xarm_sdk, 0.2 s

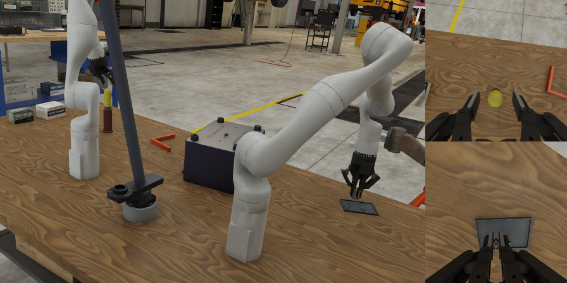R 549 -487 53, -7 -3 -100, 44 -90 0, 9. L 406 618 239, 49 8 -87, 16 -99 0, 57. Camera -730 -706 627, 79 51 -35, 57 -82 10
right.set_servo_cartesian([549.3, -486.5, 52.8, -179.9, 4.3, 26.0])
right.set_gripper_position(87)
left.set_servo_cartesian([406.0, 617.6, 238.8, 179.8, -29.8, 9.2])
left.set_gripper_position(563)

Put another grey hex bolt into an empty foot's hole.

right.set_servo_cartesian([548.8, -467.6, 75.1, -177.7, 3.0, 28.2])
right.set_gripper_position(76)
